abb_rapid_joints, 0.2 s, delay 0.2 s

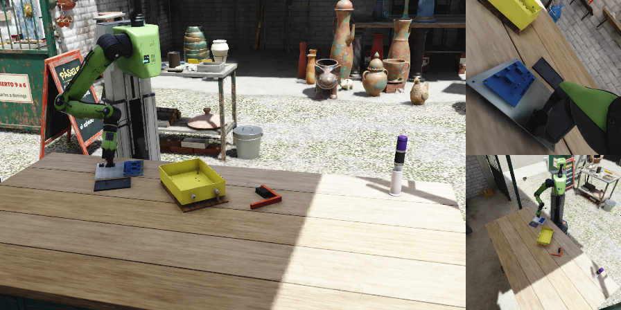R joints -29 37 128 -82 51, 293 -353 791, -19 -13 -97, 84 -53 -10, 14, tips 15 26 124, 15 66 125, 7 45 63, -10 43 56. Torso joints 717. Base. Camera 2161 -1239 1590, -70 61 -37, 66 75 -3
MoveAbsJ [-29.2,37.3,127.5,-81.9,50.9], vmax, fine, tool0;
g_MoveTo 14.4;
Set_thumb [15.4,25.9,123.6];
Set_index [15.0,65.9,125.1];
Set_middle [6.7,44.6,62.6];
Set_ring [-10.3,43.1,55.8];
Set_torso [717.0];
Set_base [0.0,0.0,0.0];

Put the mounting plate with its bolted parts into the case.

MoveAbsJ [-29.1,37.4,128.0,-82.5,50.8], vmax, fine, tool0;
g_MoveTo 0.3;
Set_thumb [19.3,63.2,107.4];
Set_index [22.9,26.8,105.0];
Set_middle [6.7,44.4,63.3];
Set_ring [-10.2,42.9,55.8];
